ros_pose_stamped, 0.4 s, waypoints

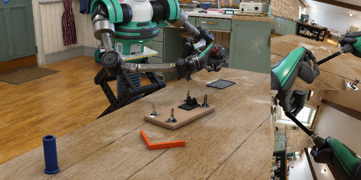R 645 52 225, 81 57 -11, -39 67 63, 0, tips 35 64 103, 20 37 69, 5 36 69, -9 31 66, -21 29 65. L 525 110 127, 70 -45 -55, -65 -72 -23, 0, tips 18 -41 106, 19 -53 107, 7 -44 65, -10 -43 58, -22 -41 52. Base. Camera 1634 -1264 594, -75 59 -31, 62 78 -1
right_pose: {position: {x: 0.6451, y: 0.0523, z: 0.2255}, orientation: {x: 0.028, y: 0.743, z: 0.406, w: 0.531}}
right_gripper: {position: 0.0000}
right_thumb: {thumb_x: 0.0350, thumb_y: 0.0638, thumb_z: 0.1029}
right_index: {index_x: 0.0200, index_y: 0.0375, index_z: 0.0686}
right_middle: {middle_x: 0.0054, middle_y: 0.0357, middle_z: 0.0688}
right_ring: {ring_x: -0.0090, ring_y: 0.0309, ring_z: 0.0658}
right_little: {little_x: -0.0209, little_y: 0.0291, little_z: 0.0645}
left_pose: {position: {x: 0.5247, y: 0.1095, z: 0.1268}, orientation: {x: 0.801, y: -0.366, z: 0.468, w: 0.068}}
left_gripper: {position: 0.0000}
left_thumb: {thumb_x: 0.0181, thumb_y: -0.0406, thumb_z: 0.1059}
left_index: {index_x: 0.0195, index_y: -0.0534, index_z: 0.1073}
left_middle: {middle_x: 0.0067, middle_y: -0.0440, middle_z: 0.0647}
left_ring: {ring_x: -0.0097, ring_y: -0.0427, ring_z: 0.0578}
left_little: {little_x: -0.0217, little_y: -0.0410, little_z: 0.0521}
base: {forward: 0.0000, left: 0.0000, turn_left: 0.000}

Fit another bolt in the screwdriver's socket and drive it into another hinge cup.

right_pose: {position: {x: 0.6443, y: 0.0521, z: 0.2257}, orientation: {x: 0.026, y: 0.744, z: 0.406, w: 0.530}}
right_thumb: {thumb_x: 0.0344, thumb_y: 0.0651, thumb_z: 0.1019}
right_index: {index_x: 0.0209, index_y: 0.0444, index_z: 0.0576}
right_middle: {middle_x: 0.0055, middle_y: 0.0435, middle_z: 0.0580}
right_ring: {ring_x: -0.0102, ring_y: 0.0406, ring_z: 0.0510}
right_little: {little_x: -0.0219, little_y: 0.0391, little_z: 0.0477}
left_pose: {position: {x: 0.5237, y: 0.1072, z: 0.1268}, orientation: {x: 0.796, y: -0.398, z: 0.422, w: 0.173}}
left_thumb: {thumb_x: 0.0180, thumb_y: -0.0434, thumb_z: 0.1043}
left_index: {index_x: 0.0190, index_y: -0.0506, index_z: 0.1060}
left_middle: {middle_x: 0.0067, middle_y: -0.0440, middle_z: 0.0646}
left_ring: {ring_x: -0.0097, ring_y: -0.0428, ring_z: 0.0577}
left_little: {little_x: -0.0212, little_y: -0.0413, little_z: 0.0529}
base: {forward: 0.0000, left: 0.0005, turn_left: 0.000}
